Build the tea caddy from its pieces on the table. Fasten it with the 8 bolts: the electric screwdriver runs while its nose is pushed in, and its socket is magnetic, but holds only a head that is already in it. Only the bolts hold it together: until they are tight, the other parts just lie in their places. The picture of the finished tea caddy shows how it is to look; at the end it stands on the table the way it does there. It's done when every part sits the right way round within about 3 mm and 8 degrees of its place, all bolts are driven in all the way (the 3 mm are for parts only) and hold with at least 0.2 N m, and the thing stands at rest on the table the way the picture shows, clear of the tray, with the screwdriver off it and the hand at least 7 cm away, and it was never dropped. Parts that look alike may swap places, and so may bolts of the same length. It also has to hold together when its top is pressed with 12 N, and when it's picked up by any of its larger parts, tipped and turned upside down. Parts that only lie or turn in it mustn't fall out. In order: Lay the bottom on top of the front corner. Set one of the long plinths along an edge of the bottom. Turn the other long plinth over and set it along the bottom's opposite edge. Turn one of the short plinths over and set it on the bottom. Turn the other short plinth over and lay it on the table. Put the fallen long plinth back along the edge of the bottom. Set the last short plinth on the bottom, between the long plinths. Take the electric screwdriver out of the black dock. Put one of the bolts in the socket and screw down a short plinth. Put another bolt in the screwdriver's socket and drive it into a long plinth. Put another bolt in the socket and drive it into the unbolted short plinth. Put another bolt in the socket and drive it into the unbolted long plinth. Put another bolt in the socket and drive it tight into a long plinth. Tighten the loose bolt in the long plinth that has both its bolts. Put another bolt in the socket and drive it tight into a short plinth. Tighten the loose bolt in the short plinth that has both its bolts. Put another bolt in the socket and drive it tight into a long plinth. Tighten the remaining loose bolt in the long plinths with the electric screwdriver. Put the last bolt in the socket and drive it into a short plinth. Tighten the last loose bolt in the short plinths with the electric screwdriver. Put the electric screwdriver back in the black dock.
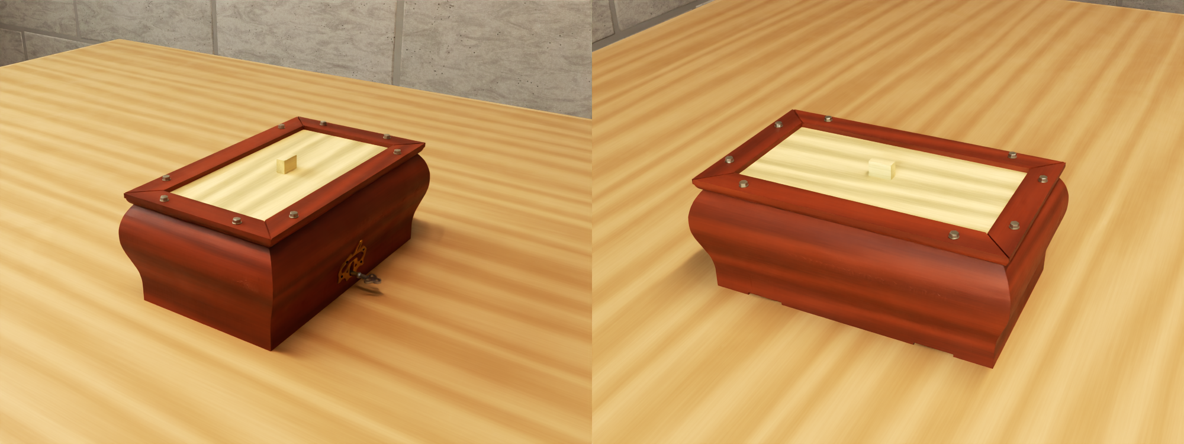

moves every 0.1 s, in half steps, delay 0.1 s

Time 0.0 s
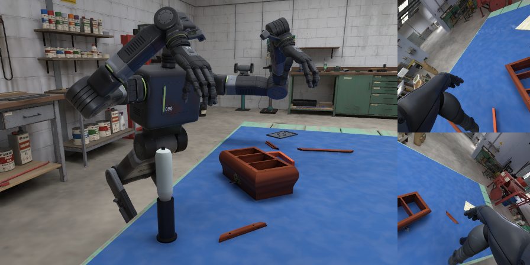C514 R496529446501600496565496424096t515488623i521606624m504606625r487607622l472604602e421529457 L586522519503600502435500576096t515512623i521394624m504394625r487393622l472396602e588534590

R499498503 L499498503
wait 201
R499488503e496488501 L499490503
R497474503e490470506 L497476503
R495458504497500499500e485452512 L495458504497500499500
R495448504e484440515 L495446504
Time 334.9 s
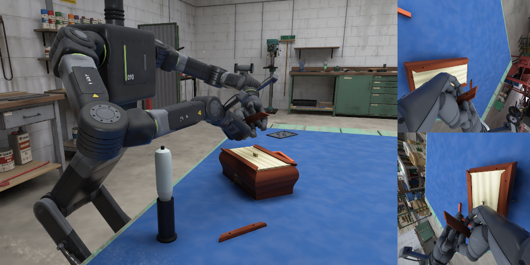C514 R539552488545493589546587483010t518529606i518564608m506544564r490543557l478541551e449539396 L546549483462503408455412516008t517469606i518437607m506455563r490457556l478458551e518523602

Rt500496500i500504499
Rt499496500i499506499m500499505r500500503l500499502
Ri499504500m500500506r500500504l500498505
Ri500501500m500500506r500499503l500499504
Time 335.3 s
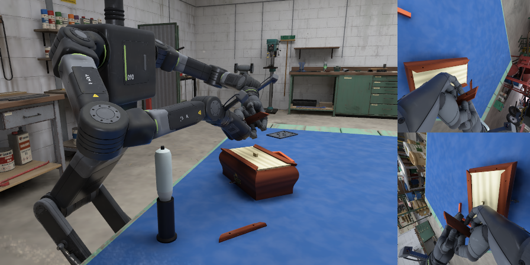C514 R539552488545493589546587483017t517525607i517570608m506544568r490543559l478540554e449539396 L546549483462502408455412516008t517469606i518437607m506455563r490457556l478458551e518523602

R498498501m500500505r500497504 Lt501494497
R499498503i500499500m500499504r500498505l500500502
R500498504
Rr500500502
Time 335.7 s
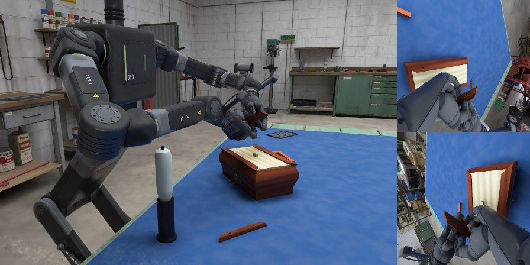C514 R539552489545493589546587483017t517524607i517569608m506543573r490540565l478540557e449539396 L546549483462502408455412516008t517469606i518437607m506455563r490457556l478458551e518523602

Rm500500501r500500501l501500502
Rt500501500i500499500r500500501
Rt501505500i501495500l501500502
hold
Ri501495500
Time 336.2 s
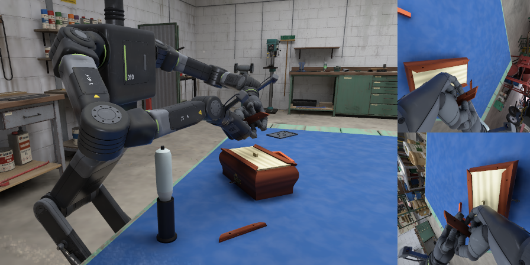C514 R539552489545493589546587483011t517528607i518565608m506543574r490540566l479539559e449539396 L546549483462502408455412516008t517469606i518437607m506455563r490457556l478458551e518523602

Rt500502500i500495500
Ri499500500
Rt500499500i500499500
Rt500500498i501497498m500500499r500500499l500500499
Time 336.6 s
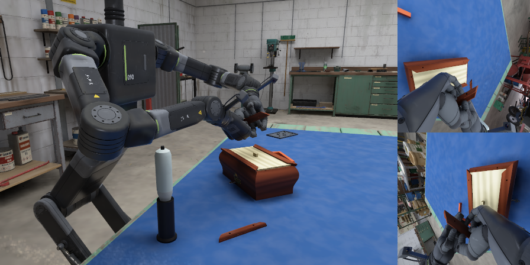C514 R539552489545493589546587483009t517529607i517564608m506543574r490540566l479539560e449539396 L546549483462502408455412516008t517469606i518437607m506455563r490457556l478458551e518523602

Rt500502498i501494497m500500497r500500497l500500497
Ri501495498
Rt500503499m500500497r500500497l501500497
Ri500495499m500500497r500500497
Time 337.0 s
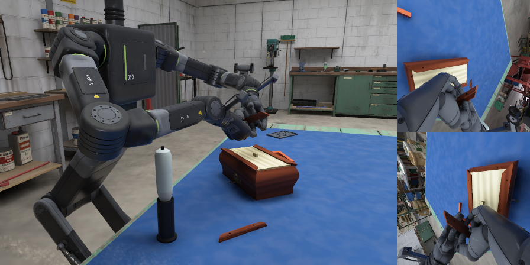C514 R539552489545493589546587483008t517530606i518563608m506543571r490540563l479539556e449539396 L546549483462502408455412516008t518469606i518437607m506455563r490457556l478458551e518523602

Rm500500497r500500497l500500498
Ri501495498m500500497r500500497l500500498
Rm500500497r500500497l500500498
Rm500500497r500501498l500501498
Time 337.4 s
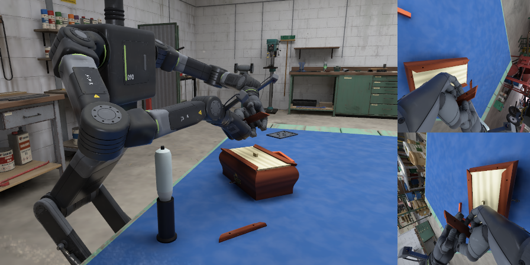C514 R539552489545493589546587483007t518531606i518563608m506543567r490540559l479540554e449539396 L546549483462503408455412516008t518469607i518437607m506455563r490457556l478458551e518523602

Rm500500497r500501498
Rm500501498l500501499
Rr499501499l500501499
Rm500501499
Rr500502499
hold
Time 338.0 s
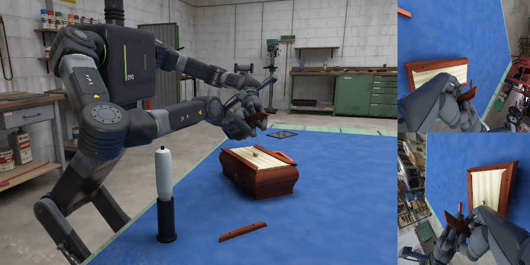C514 R539552489545493589546587483008t518531606i518563608m506545563r490543557l478541552e449539396 L546549483462503408455412516008t518469606i518437607m506455563r490457556l478458551e518523602

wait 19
Lt500496498i501503498
Lt500499500i500501500
Lt500501500i500499500
Lt500502500i500498500
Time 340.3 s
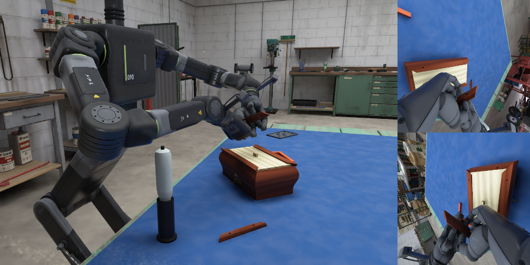C514 R539552489545493589546587483008t518531606i518562608m506545563r490543557l478541552e449539396 L546549483462503408455412516008t518470607i518437607m506455563r490457556l478458551e518523602

Lt500503500i500497500
Lt499504500i499496500m500500501r500500501l500500501
Lt499507501i498493500m500501505r500502503
Lm500501506r500501503l501502505
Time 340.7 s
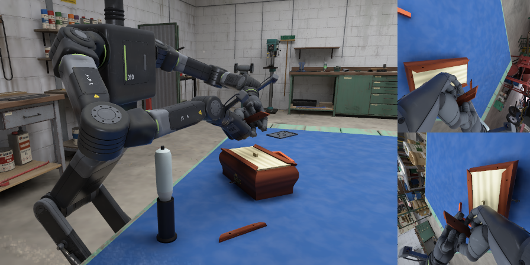C514 R539552489545493589546587483008t518531606i518562608m506545563r490543557l478541552e449539396 L546549483462502408455412516016t517475607i517432607m506456564r490458558l478458552e518523602

Lt500503499m500500506r500502506l501501503
Rt500501499 Lt500501499m500500506l501503504
Lm500500505r500500503l501502503
L498496501r500500502
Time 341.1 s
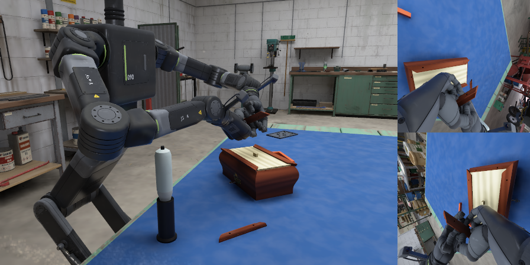C514 R539552489545493589546587483008t518531606i518562608m506545563r490543557l478541552e449539396 L546549483462502408455412516021t517478606i517428607m506456572r490460563l479462557e518523602

L502496506m500500502r500500502
L505496513r500500502l500499501
L510496526r500500502
L516496541l500499501
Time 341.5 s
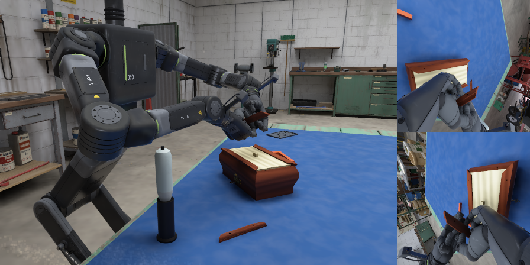C514 R539552489545493589546587483008t518530606i518562608m506545563r490543557l478541552e449539396 L547548486462502408455412516021t517478606i517428607m506456574r490459566l479461559e517523604

L520494552
L521494556l500500501
L519496549
L515496533
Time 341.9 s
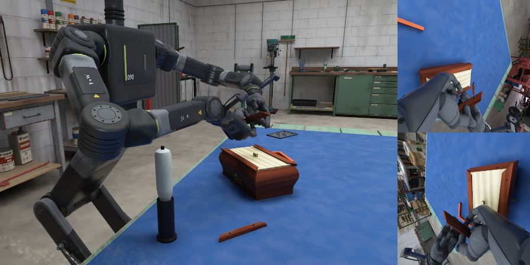C514 R539552489545493589546587483008t518530606i518562608m506545563r490543557l478541552e449539396 L552548497462503408455412516021t517478606i517428607m506456574r490460566l479461560e513521610

L509496518
L503498507
hold
hold
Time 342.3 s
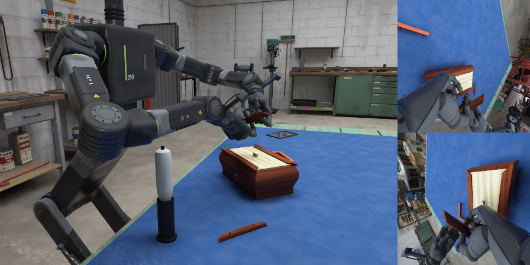C514 R539552489545493589546587483008t518530606i518562608m506545563r490543557l478541552e449539396 L553548499462502408455412516021t517478606i517428607m506456574r490460566l479461560e512521611

hold
hold
Ri501494497
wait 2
Ri501495498
hold
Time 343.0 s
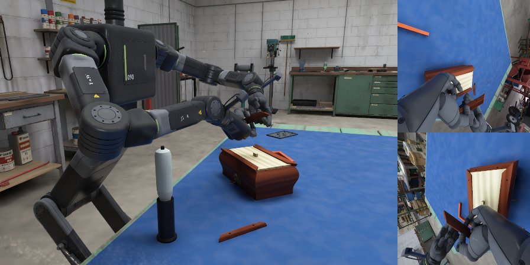C514 R539552489545493589546587483008t518530606i518562608m506545563r490543557l478541552e449539396 L553548499462502408455412516021t517478606i517428607m506456574r490460566l479461560e512521611

hold
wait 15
R497496499498500501500 L498496501501500497500
R499496496496500501500 L497492510504502494500
R498494494490500502500 L500484522510502488500
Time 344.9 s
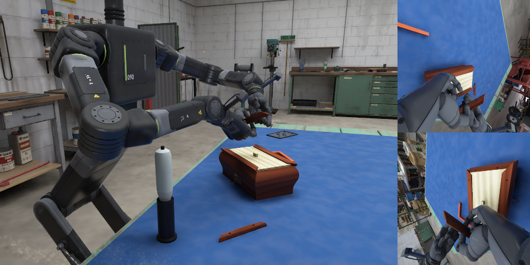C514 R539551489545494589545587483008t518530606i518562608m506545563r490543557l478541552e449539396 L553548499462503408454413516021t517478606i517428607m506456574r490460566l479461560e512521612

R500494489484502502500 L500474534516504481500e493462522
R502490489477502502500 L499468541520506475500
R503488486469500503500 L496466546524508474500
R505488485465500503500 L496466546524508474500
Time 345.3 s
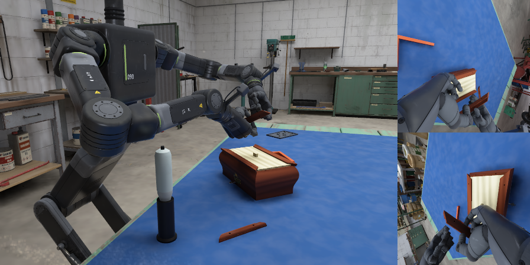C514 R540551487546506589544585471008t518530606i518562608m506545563r490543557l478541552e452535396 L553543507460520410443418507021t517478606i517428607m506456574r490460566l479461560e510513617

R504488483463500504500 L496468545522508472500
R504488483463500504500 L497472542519510471500
R504486483463500504500 L498474539519514471500
R504488483465502505500 L498476535517514472500
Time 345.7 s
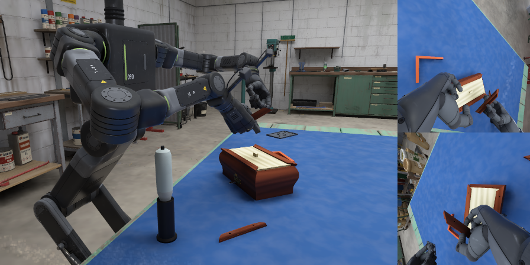C514 R541550484545530584542576450008t518530606i518562608m506545563r490543557l478541552e459528396 L553537516461540417428431500021t517478606i517428607m506456574r490460566l479461560e507507621

R504488483464502505500 L497478536516514470500
R504490483464500505500 L497480536516516470500
R504492483464498507500 L495480536515516471500
R504496483465498509500 L494482534515516473500
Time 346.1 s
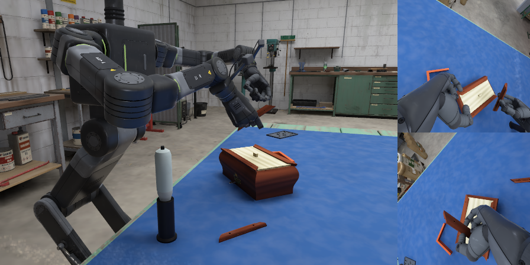C514 R542550480544552573539562432008t518530606i518562608m506545563r490543557l478541552e465520398 L552533523463558427415447501021t517478606i517428607m506456574r490460566l479461560e503504625

R506496483465498509500 L494486534515518473500
R506500483466498511500e536458521 L495490532515520473500
R506500483466496511500 L497492531513520473500
R509500484464496512500 L498492533513522473500
